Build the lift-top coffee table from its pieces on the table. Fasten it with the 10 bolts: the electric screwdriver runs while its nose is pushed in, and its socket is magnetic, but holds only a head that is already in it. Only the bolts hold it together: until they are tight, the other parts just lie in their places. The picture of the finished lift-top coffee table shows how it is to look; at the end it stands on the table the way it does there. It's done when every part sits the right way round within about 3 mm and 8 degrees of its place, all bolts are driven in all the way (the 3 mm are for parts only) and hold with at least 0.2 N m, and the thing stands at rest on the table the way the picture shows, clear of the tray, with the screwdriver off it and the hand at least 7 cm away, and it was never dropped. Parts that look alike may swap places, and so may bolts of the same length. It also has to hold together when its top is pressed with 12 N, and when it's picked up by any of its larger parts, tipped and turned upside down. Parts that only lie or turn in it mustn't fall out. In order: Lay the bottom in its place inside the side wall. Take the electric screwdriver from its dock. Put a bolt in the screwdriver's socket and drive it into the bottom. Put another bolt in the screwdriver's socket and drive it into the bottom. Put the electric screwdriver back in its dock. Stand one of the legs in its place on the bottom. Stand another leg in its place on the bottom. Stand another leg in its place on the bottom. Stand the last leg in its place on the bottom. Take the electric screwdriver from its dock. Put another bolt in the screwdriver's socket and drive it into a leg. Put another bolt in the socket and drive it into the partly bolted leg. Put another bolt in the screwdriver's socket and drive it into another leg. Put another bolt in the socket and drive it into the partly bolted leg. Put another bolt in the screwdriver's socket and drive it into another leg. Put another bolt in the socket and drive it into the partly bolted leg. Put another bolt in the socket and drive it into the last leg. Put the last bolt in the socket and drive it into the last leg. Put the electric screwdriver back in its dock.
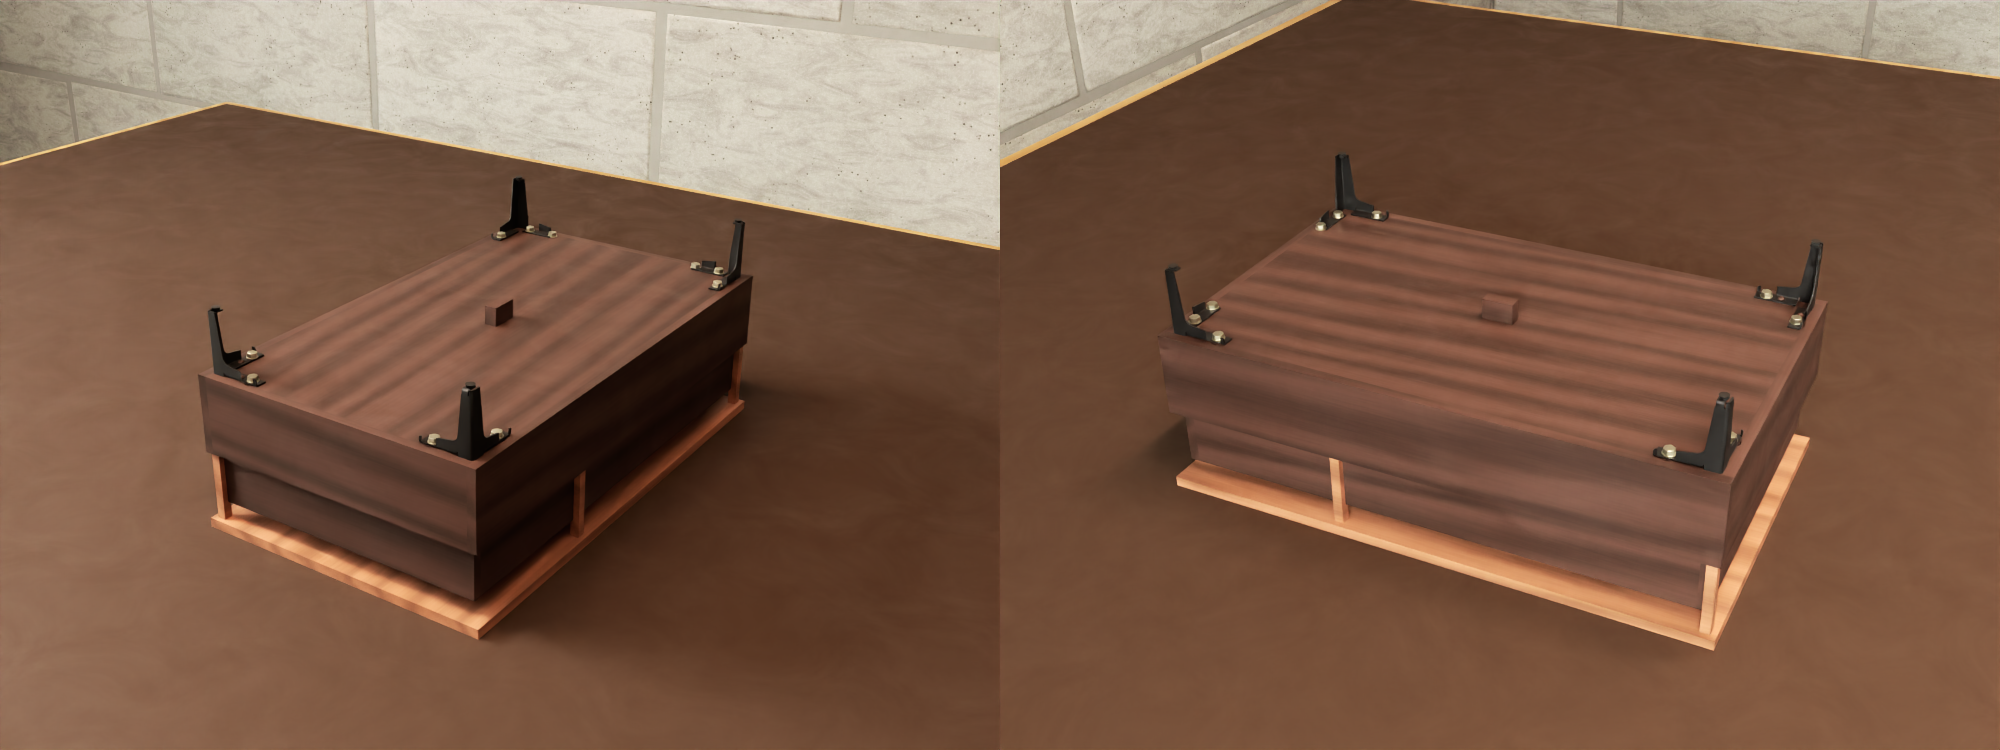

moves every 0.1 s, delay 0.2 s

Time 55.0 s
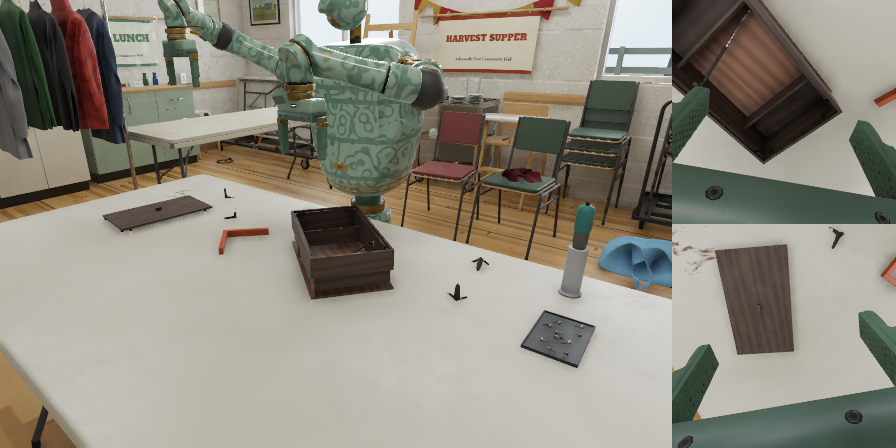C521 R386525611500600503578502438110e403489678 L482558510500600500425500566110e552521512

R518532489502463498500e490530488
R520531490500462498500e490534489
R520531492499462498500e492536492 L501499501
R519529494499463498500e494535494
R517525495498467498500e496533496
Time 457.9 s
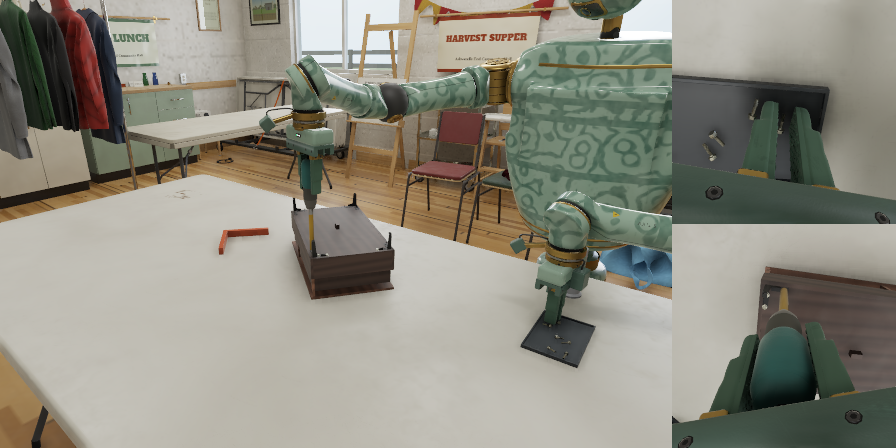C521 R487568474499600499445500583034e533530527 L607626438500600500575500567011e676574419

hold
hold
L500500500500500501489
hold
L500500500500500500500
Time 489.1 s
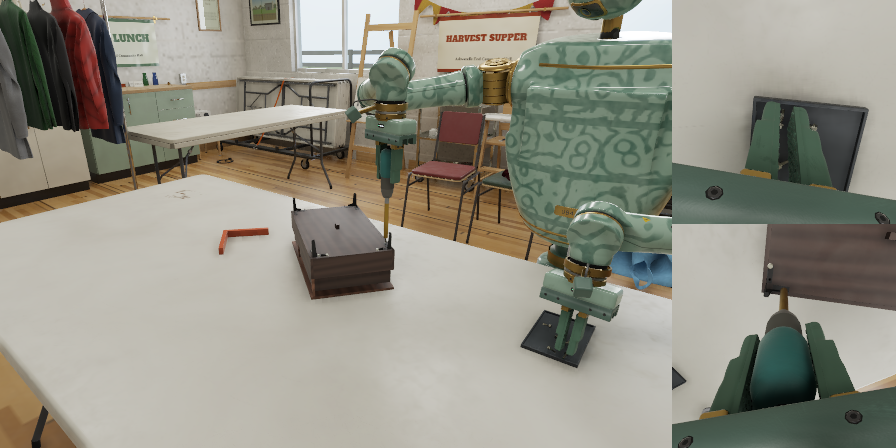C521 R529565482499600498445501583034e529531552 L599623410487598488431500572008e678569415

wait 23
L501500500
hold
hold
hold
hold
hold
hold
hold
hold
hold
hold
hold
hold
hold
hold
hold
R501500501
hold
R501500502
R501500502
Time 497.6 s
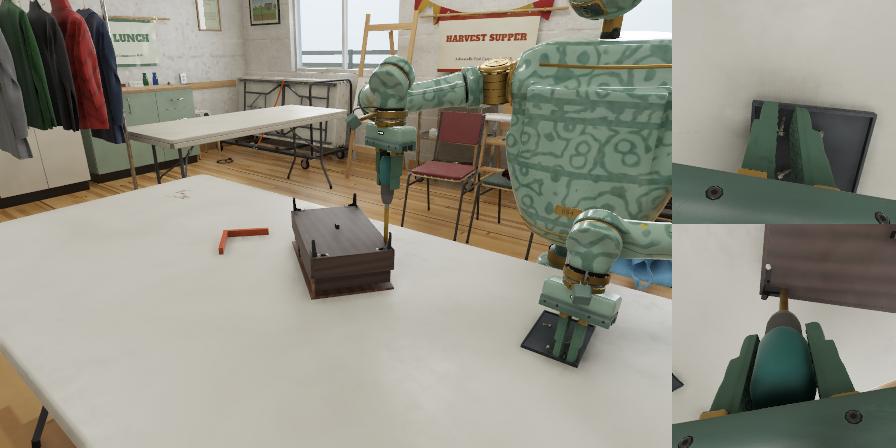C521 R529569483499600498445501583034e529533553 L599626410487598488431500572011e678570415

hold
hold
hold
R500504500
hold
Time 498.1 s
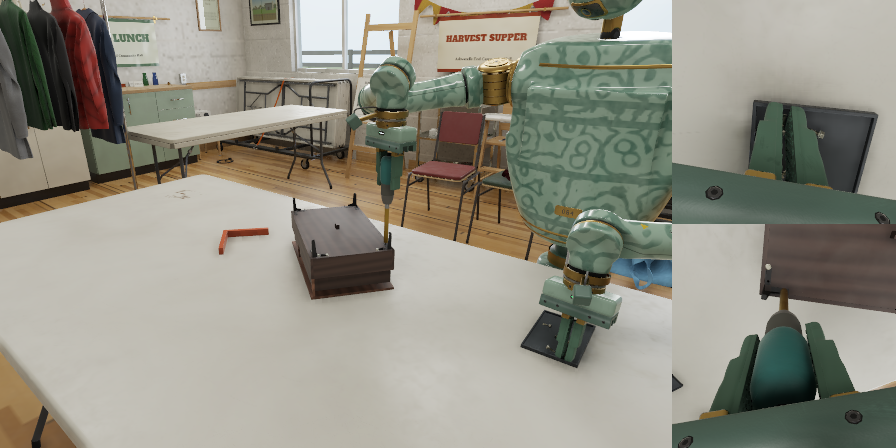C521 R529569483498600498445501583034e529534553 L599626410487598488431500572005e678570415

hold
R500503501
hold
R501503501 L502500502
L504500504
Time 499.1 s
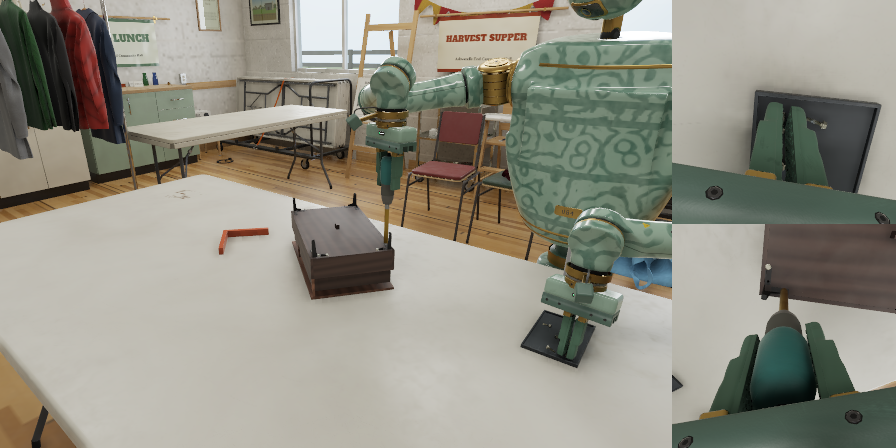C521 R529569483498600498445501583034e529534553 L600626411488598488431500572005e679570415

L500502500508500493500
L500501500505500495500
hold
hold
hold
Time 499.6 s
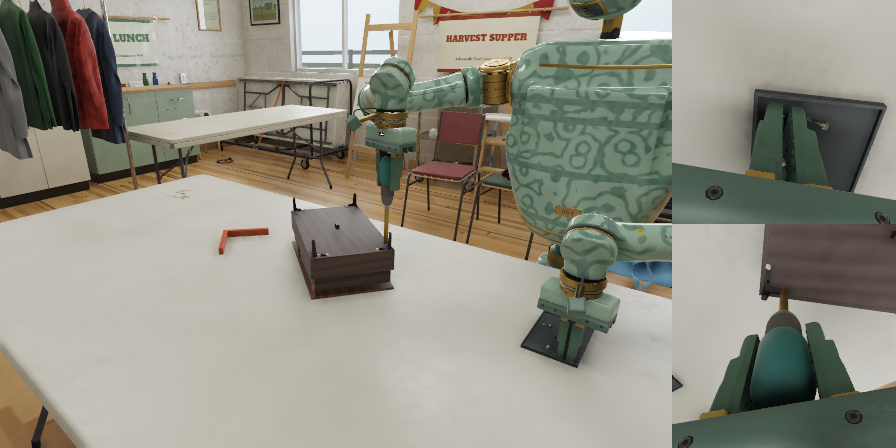C521 R529570483499600498445501583034e529534553 L600627412500600500431500572005e673568416

L500500500500500500495
hold
hold
hold
hold
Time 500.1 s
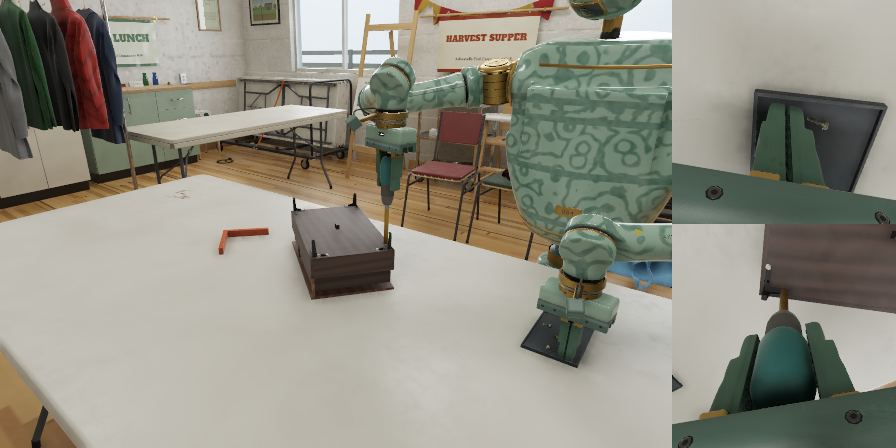C521 R529570483499600498445501583034e529534553 L600627412501600500431501572001e672568416

hold
R500503501
hold
hold
R501503501
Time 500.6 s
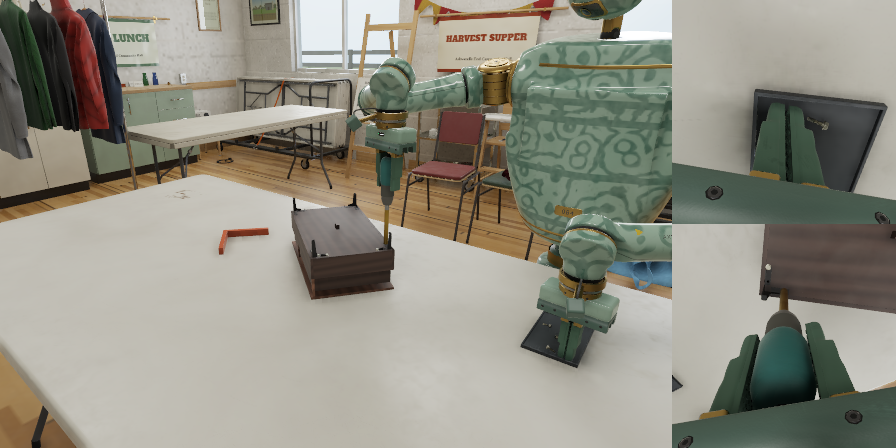C521 R529570483499600498445501583034e529534553 L600627412501600500431500572001e672568416

hold
hold
hold
hold
R501504501
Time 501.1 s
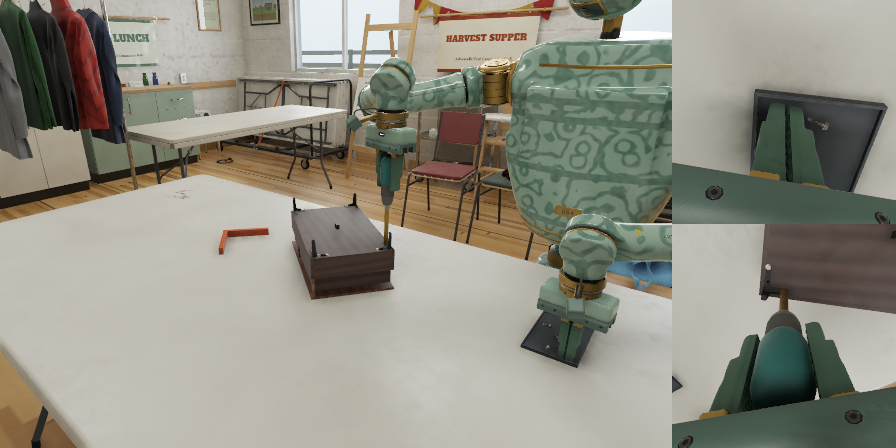C521 R529570483498600498445501583034e529534553 L600627412501600500431501572001e672568416

hold
hold
hold
R500504500
hold
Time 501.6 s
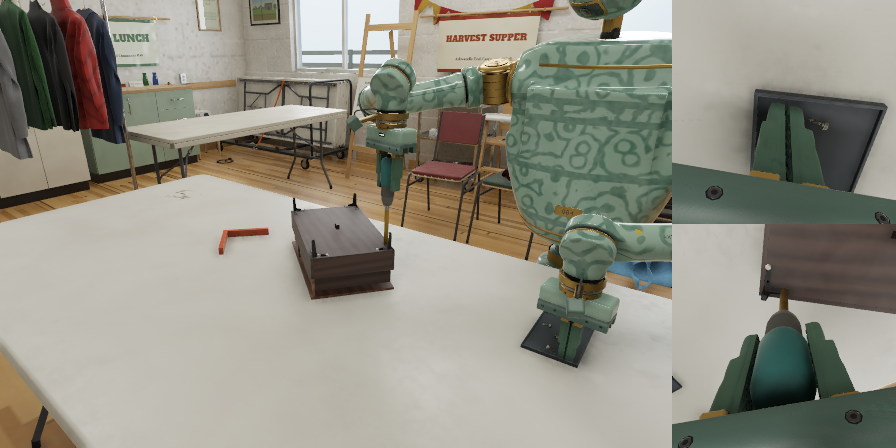C521 R529570483498600498445501583034e529534553 L600627412501600500431501572001e672568416

hold
R501504501
hold
hold
hold
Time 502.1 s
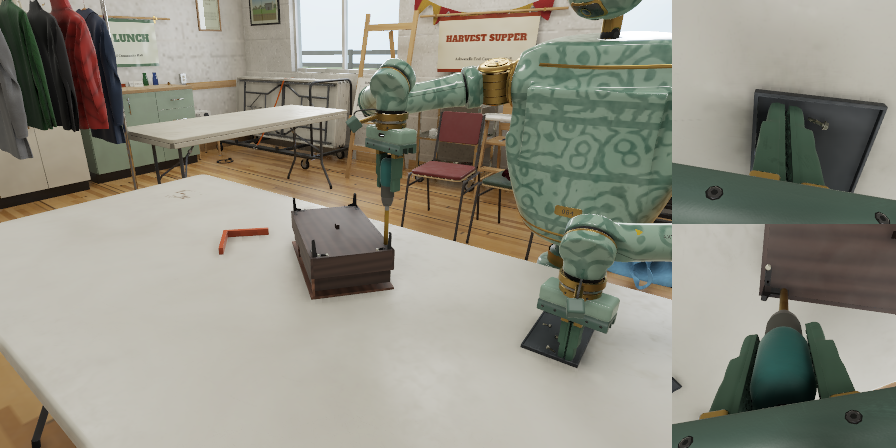C521 R529570483498600498445501583034e529534553 L600627412501600500431501572001e672568416

hold
hold
R500504501
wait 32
R500503501
R500502501501498500500
R500497501501496500500
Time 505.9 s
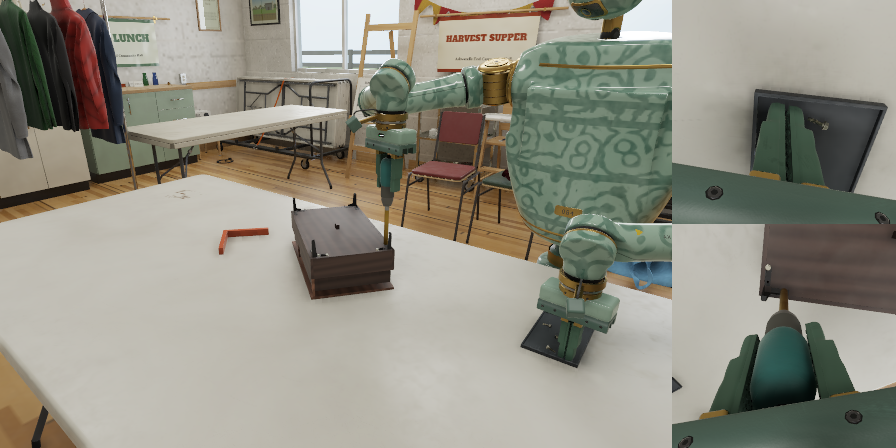C521 R529571483498600498445501583034e529534553 L600627412501600500431501572001e672568416

R501483501501497500500
R501472501
R501477501
hold
hold
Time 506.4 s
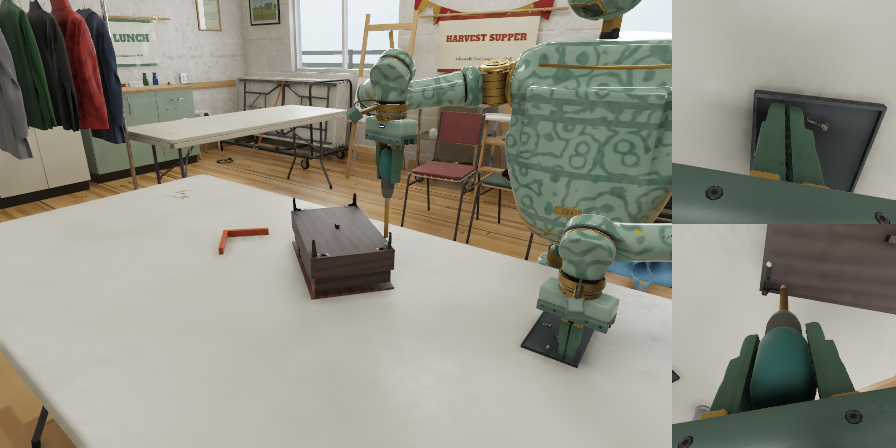C521 R529566483499600498442501581034e529530552 L600627411501600500431501572001e672568416

hold
hold
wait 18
R501498500
R500496500 L500497501
R500493500 L499494502
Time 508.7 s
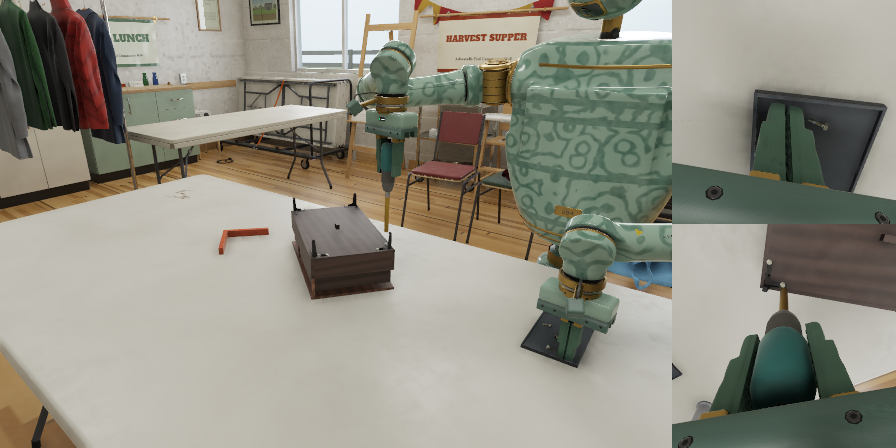C521 R529562483499600499442500581034e529528552 L600627412501600500431501572001e672568416

R502490500499502499500 L496487505501497502500
R504487499498505498500 L492482510504492503500
R505487498496509496500 L486479516507486504500
R506489497495513494500 L481478523510480505500
R507492497494516492500 L476476526512476506500
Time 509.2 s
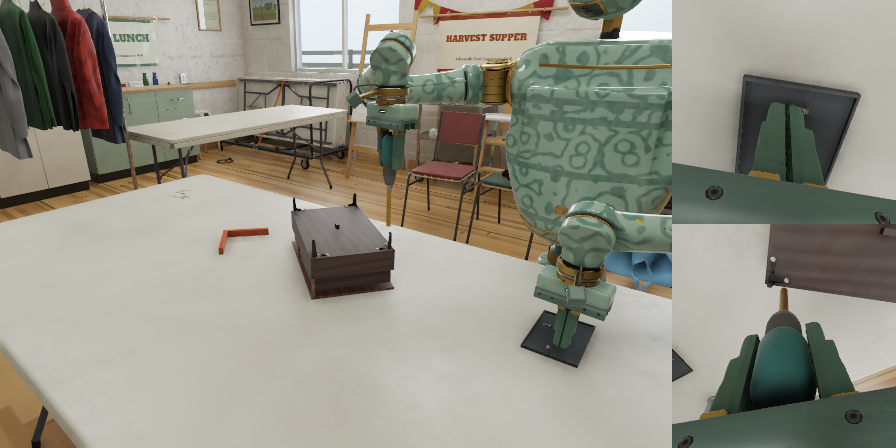C521 R530558483501600496446503584034e528526552 L598621415497600504425496566001e672567415

R509493497493518491500 L473474527514475506500
R509494497493519491500 L473475529515475505500
R509494496494519490500 L474475530516475504500
R510494496495518489500 L473475529517475503500
R510493496495518488500 L473475527517476502500
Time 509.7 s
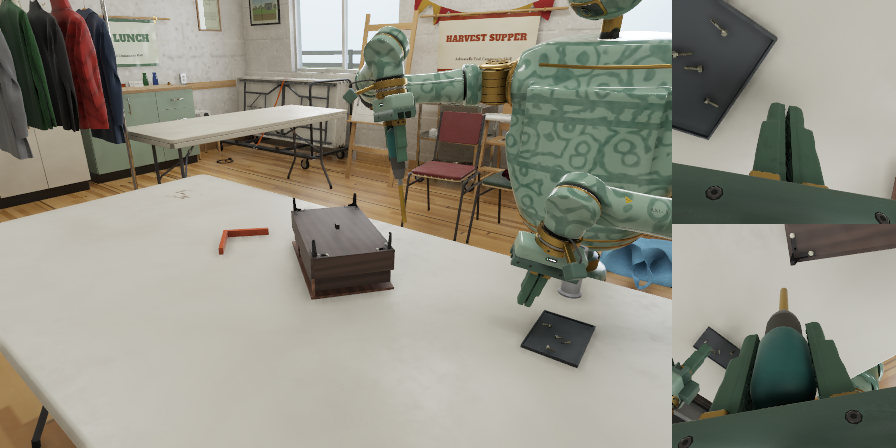C521 R534554480511598483474519595034e528526557 L586609428484596521406478528001e667565416

R509493496496518488500 L472475527518477501500
R508494496496518487500 L471475528519477501500e485502512
R508494496496517487500e502506509 L471475527520478500500
R509493497497516487500 L472475527521479499500
R509494497498515487500 L472474526520481498500
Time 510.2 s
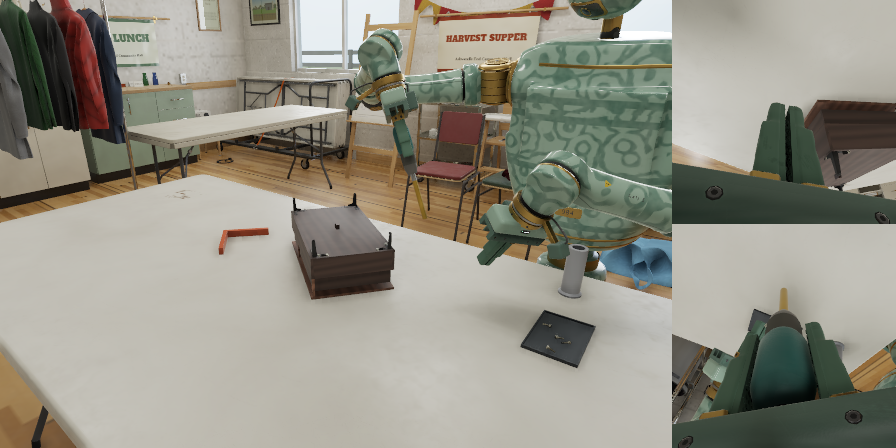C521 R539551477526591466517530594034e529527562 L569594445466584543407478470001e659564420

R507495497498513488500 L474475523519483497500
R505496498499509492500 L481481518515487498500
R503497499499506495500 L490489511509492499500
R502497499 L496495505505496500500
hold
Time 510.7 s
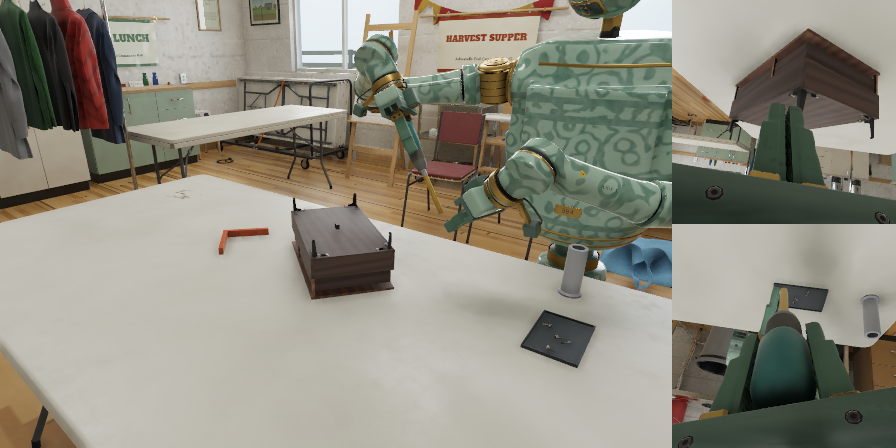C521 R542549475534583456544527586034e530529567 L556582457455569557421498439001e651563426

L501499500500500500500
hold
L501499500
hold
hold
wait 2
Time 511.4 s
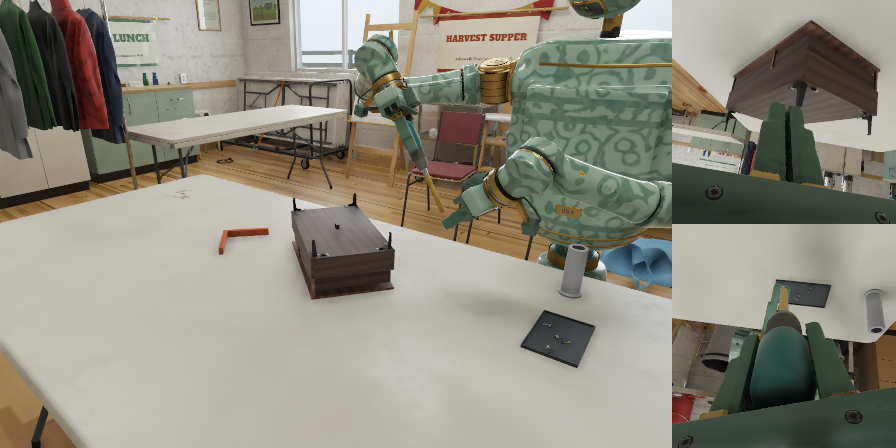C521 R542549475534583455546527585034e530529567 L555581458454568557422500438001e651563426

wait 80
L500498502
L500497503
L500496503
L500496502
L500497502
L500497501
L500498501
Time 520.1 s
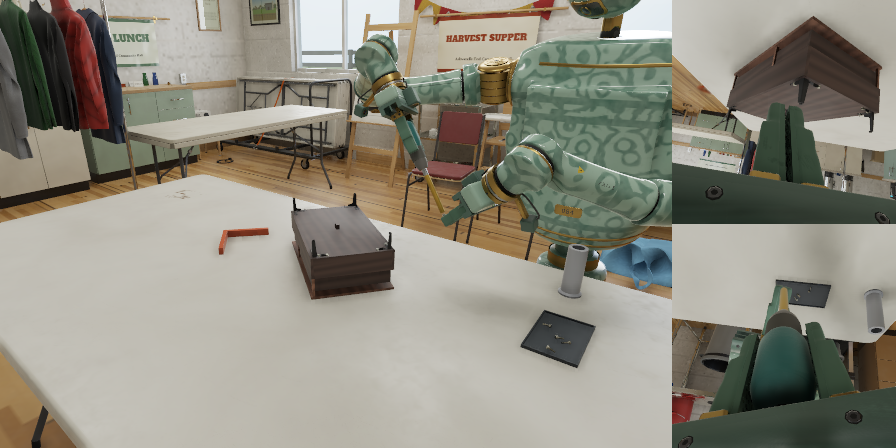C521 R542549475534583455546527585034e530529567 L555580459454568557422500438001e650562426

L501499503
hold
L499499500
L499498499
L501497499
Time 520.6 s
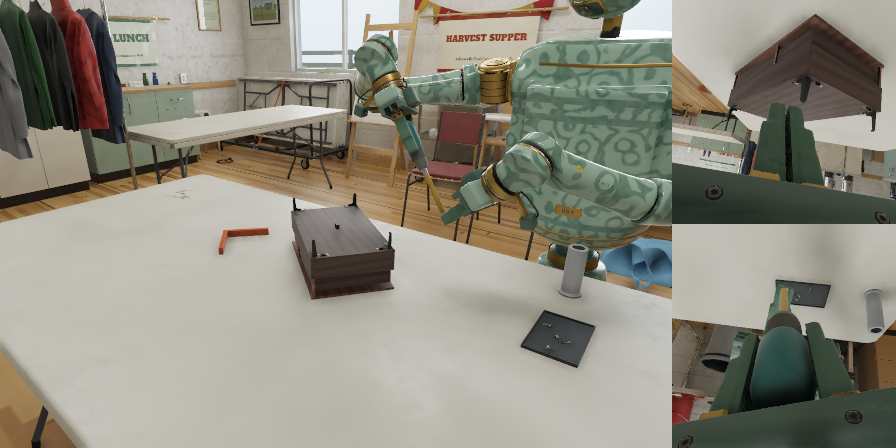C521 R542549475534583456546527585034e530529567 L555580459454568557422500438001e650562427

hold
L501499501
R500500501502504498500 L501500502
R500499500505510495500
R500499500506514493500
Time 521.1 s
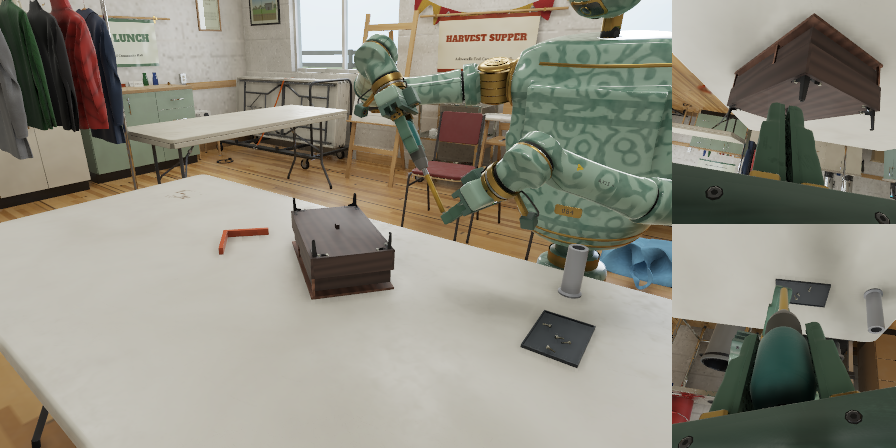C521 R542549475535583455546526585034e530529567 L555579459454568557422500438001e650562426

R501499499506515493500
hold
R501499500498498502500 L500498501
R501499500496494504500
hold
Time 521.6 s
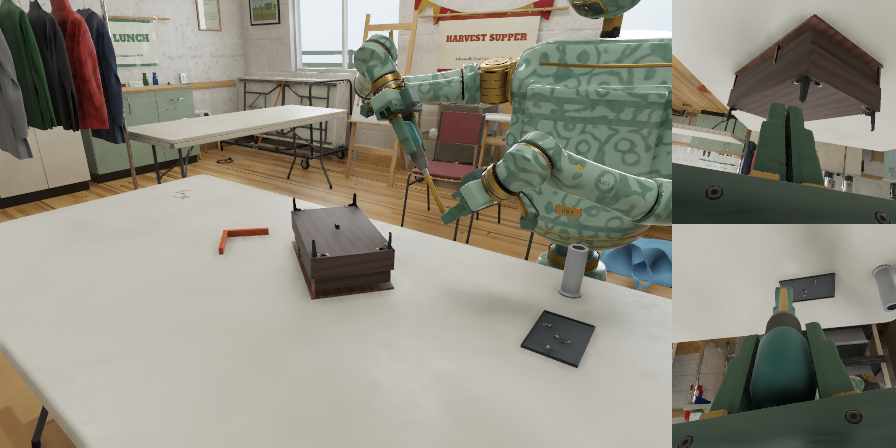C521 R542549475535583456563514576034e530528567 L555579459454568557422500438001e650562426

hold
hold
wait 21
R501500499499498501500
R501500500494487507500
R501500500487474514500 L501499500
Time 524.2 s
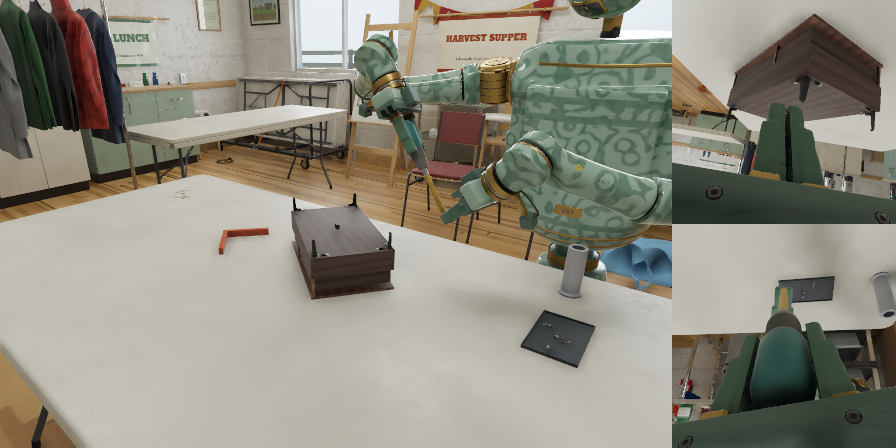C521 R542549475535583456559517579034e530528567 L555579459454568557422500438001e650562426

R500500501484468517500
R500499501484467518500
R500499501485467518500
R501498501485467519500
R501498501484467519500
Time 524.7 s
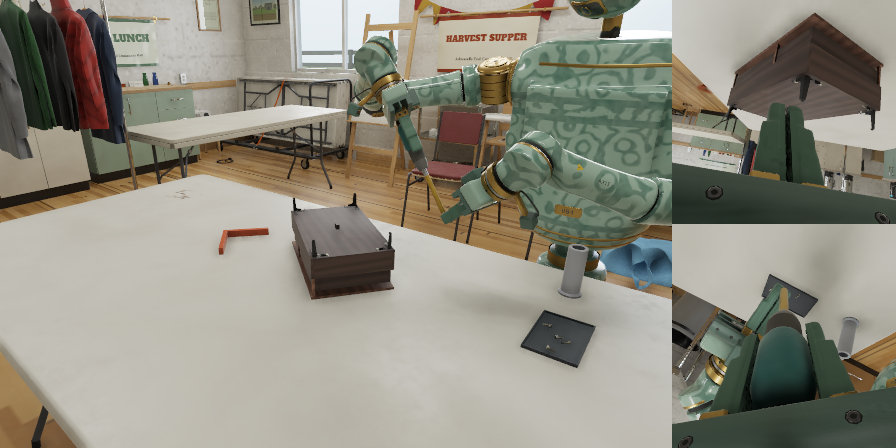C521 R542549476535582455505547588034e530532567 L555579459454568557422500438001e650562426

R500499501485468517500
R500499501492482509500 L500499500
R500498501499499501500
R501498501503506497500
R501499501503507496500 L501499501
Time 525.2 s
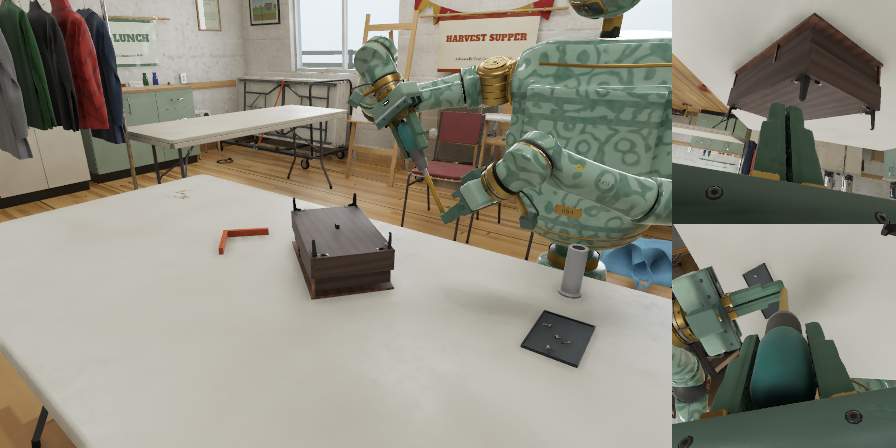C521 R542549476535582454453558567034e531536565 L555579459454568557422500438001e650562426

R500500500502505497500
hold
hold
R501499500500500501500
hold
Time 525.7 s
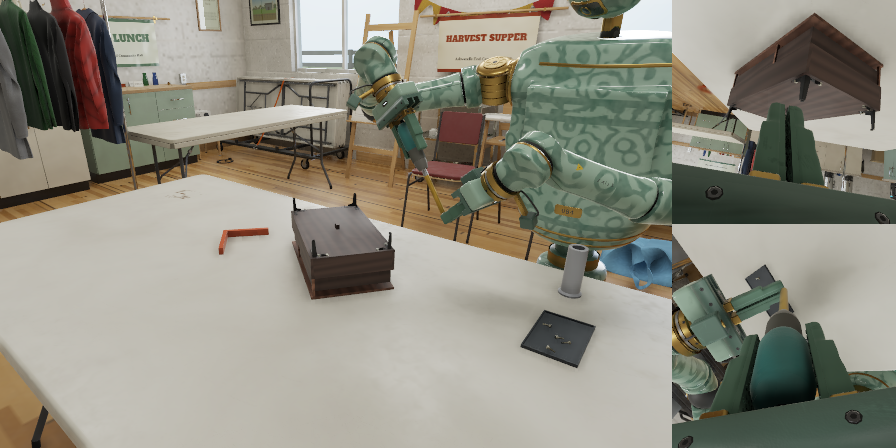C521 R542549476536581454462558572034e531535565 L555579459454568557422500438001e650562426

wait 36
L501500500
L501501499500500500514
L501501499500500500511
hold
R501498501
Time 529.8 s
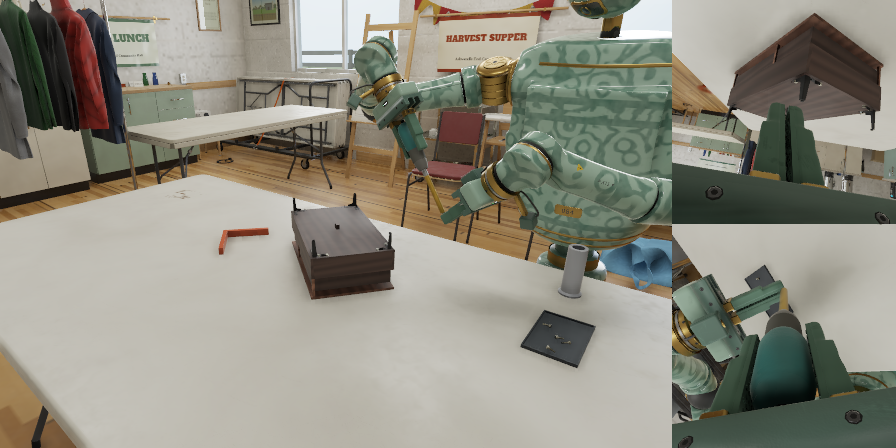C521 R542549476535582454461557572034e531535565 L555579459454568557422500438001e650562426

L501498500
R500497501 L502497499
R498495502 L505494495
R497494503501500501500 L510490489499501501500
R495495503503500503500 L513489486496504502497
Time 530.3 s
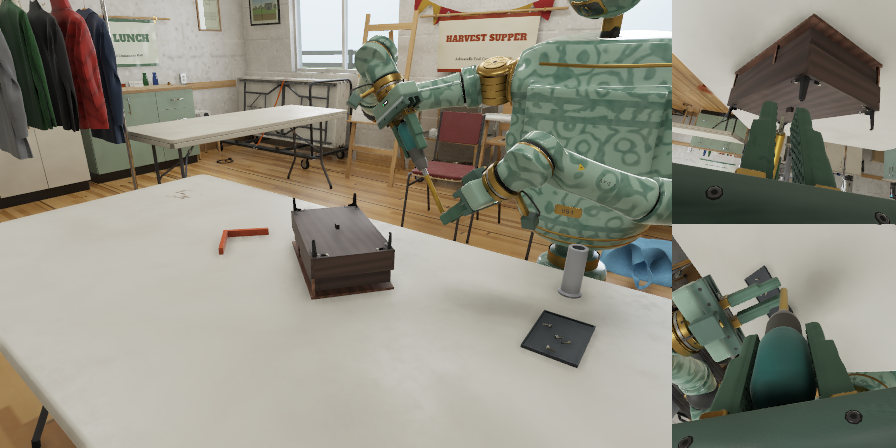C521 R542549476535582454461557572034e531535565 L555579458454568557422500438012e650562426

R492497503507500506500 L515494485492508505506
R489499502511500509500 L515502486488512507500
R486501500514500512500 L515508488484517509500e508505496
R484503499515500514500 L514511489482520510500
R483504499516500514500 L513513488482520510500
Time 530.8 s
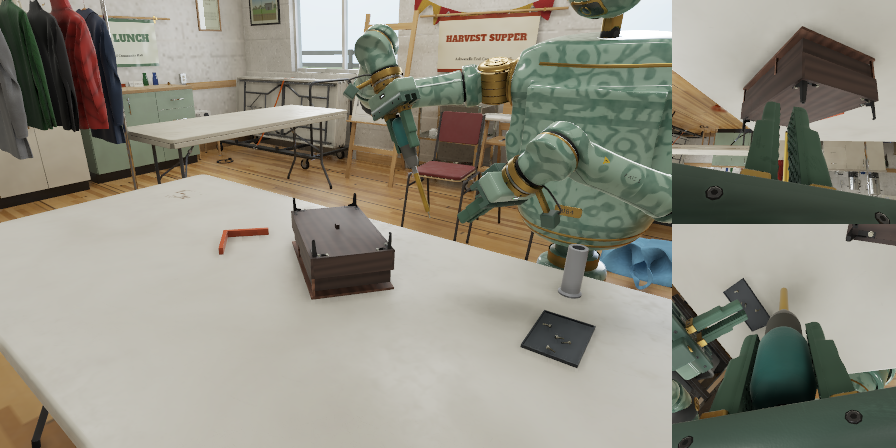C521 R537548477526590466456542579034e529531561 L562577451456572554415484451008e655560421

R484506499516500514500 L512513488481521510500
R486509500514500512500 L512514489481522509500
R489513500510500510500 L512514490482522508500
R494518499506500506500 L512513490483522508500
R498521499504500503500 L512513489483523507500
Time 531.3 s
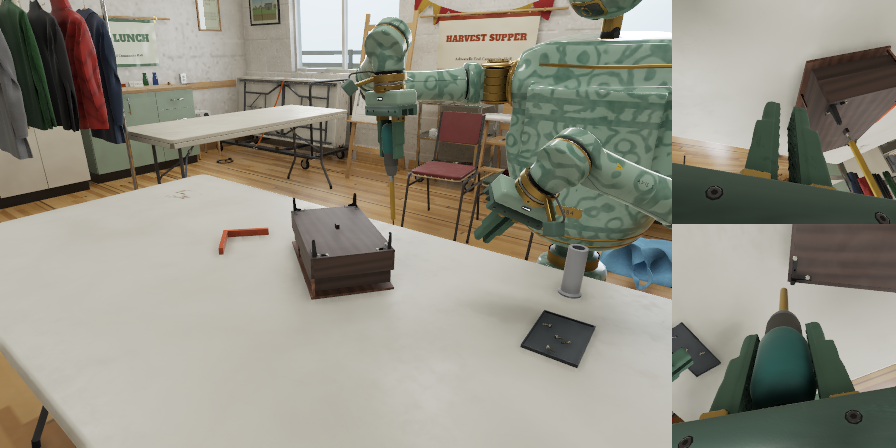C521 R529552477505600492450509586034e528522548 L568583445460580545409458493008e659563419

R500521501 L512512489483523507500
R501519502 L512512489483524506500e506505500
R501514502 L512512489483524506500
R501509501 L512512488484524505500
R501503500 L513513488484525504500
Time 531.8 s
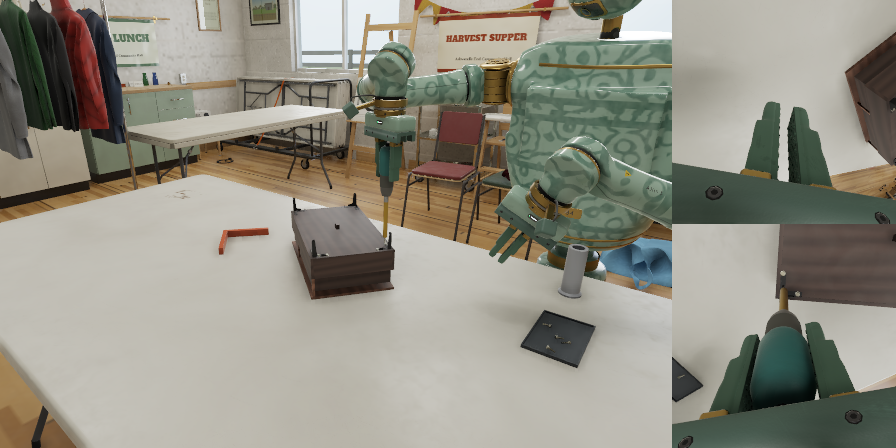C521 R528564477499600499450500586034e529528546 L575591438465588533428452550008e663565418

R501501500 L513514488484525504500
L512514489485525503500
L512514489485526502500
L512513489486526501500
L512513488486526501500e506504501
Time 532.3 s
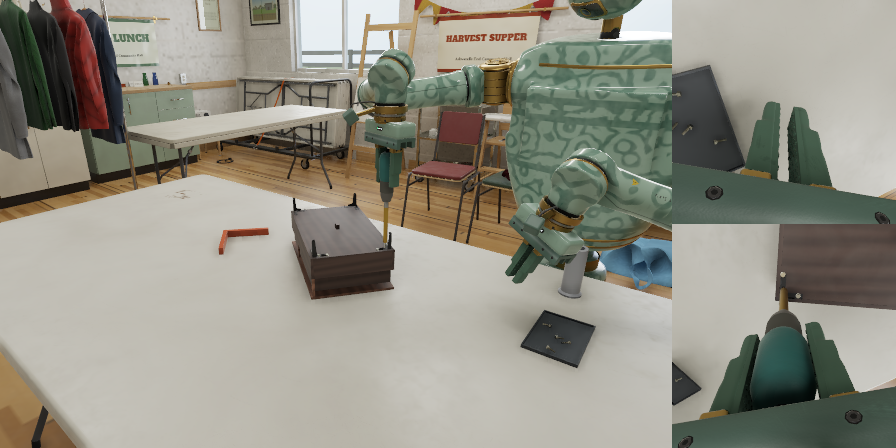C521 R528566477499600499450500586034e529530547 L581598432470593523461466586008e667567417

L512512488486526501500
L512511489487526500500
L512511489487527499500
L511511488487527498500
L511511489488527497500
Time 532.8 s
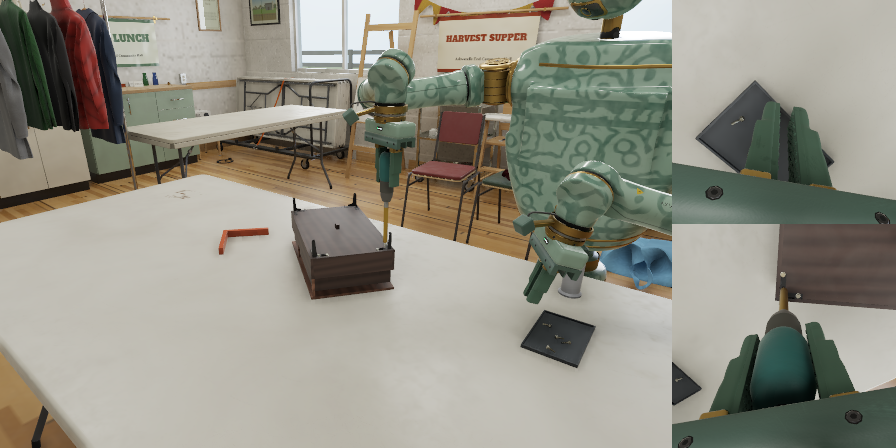C521 R528566477499600499450500586034e529530547 L587605425477597511509491599008e671568417

L512511489489527497500
L513512488489527497500
L512513488489526496500
L510514490490525496500
L509515492492521496500e504506503
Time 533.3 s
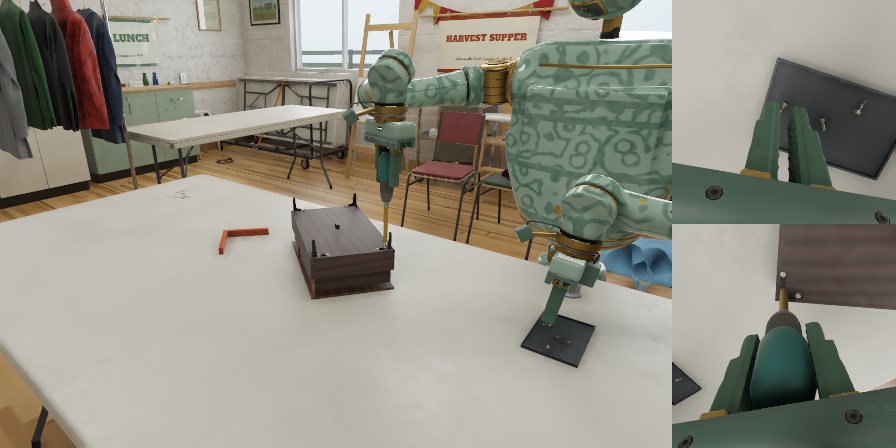C521 R528566477499600499450500586034e529530547 L594613417484599498562511578008e674569416

L507518495495513497500
L505517497497507499500
L502513498
L501508499
L500503501
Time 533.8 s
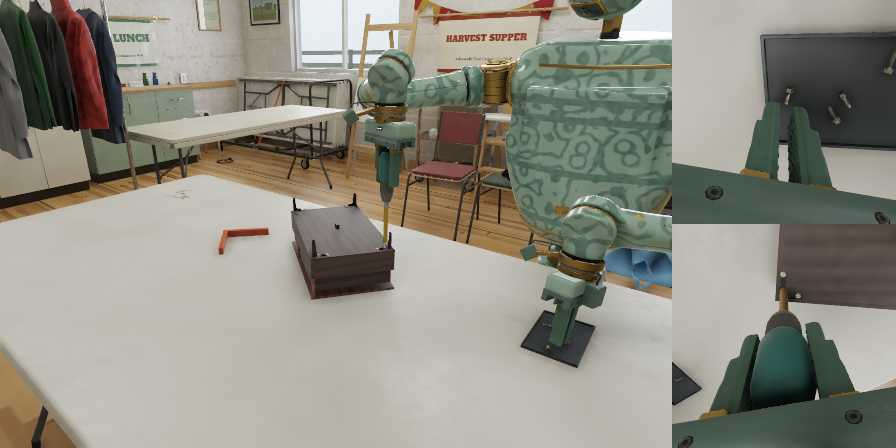C521 R528566477499600499450500586034e529530547 L597622414488599491581515556008e676571417

hold
hold
hold
hold
hold
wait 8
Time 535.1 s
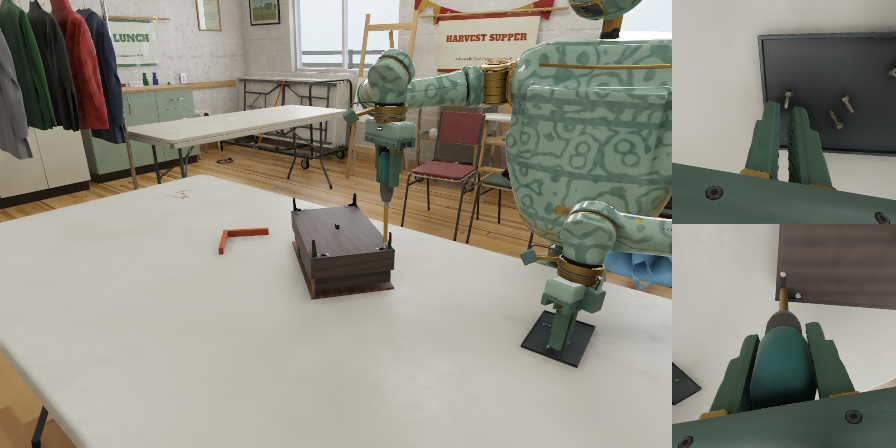C521 R528566477499600499450500586034e529530547 L597623414488599491581515556008e676572418

hold
hold
hold
hold
hold
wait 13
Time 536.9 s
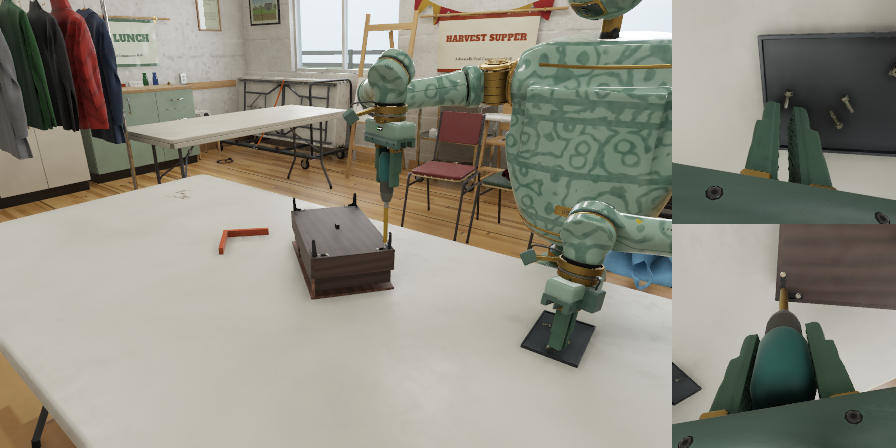C521 R528566477499600499450500586034e529530547 L597623414488599491581515556008e676572418

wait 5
R500500500
R500501499
R501500499
R502499500
R501498502
hold
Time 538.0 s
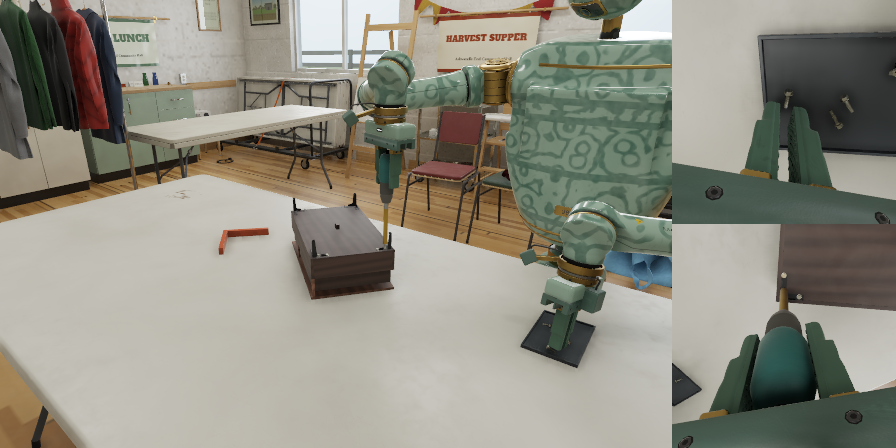C521 R528567477499600499450500586034e529530546 L597623414488599491581515556008e676572418

R498498500
R499498498
R502498497
R503499499
R501501501
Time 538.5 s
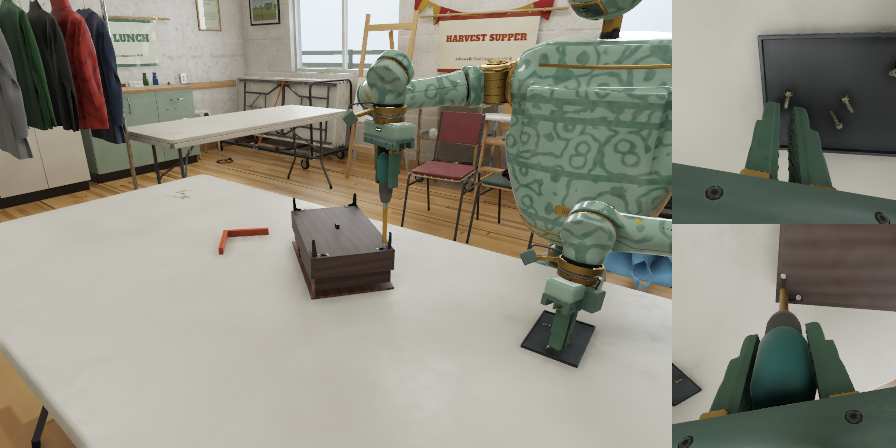C521 R527566477499600499450501586034e529530546 L597623414488599491581515556008e676572418

R500501502
hold
R500501501
hold
hold
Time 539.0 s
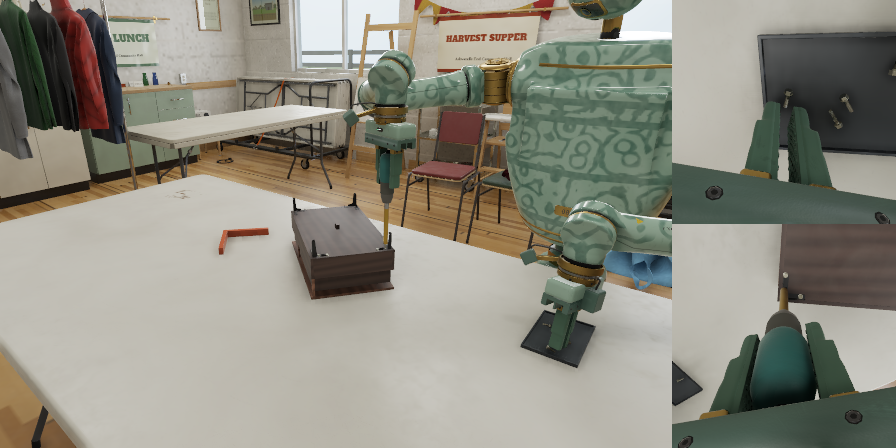C521 R528566476499600498450501586034e529530546 L597623414488599491581515556008e676572418

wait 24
R500499501
R500497502
R500498501
R500499501
R500500501
hold
hold
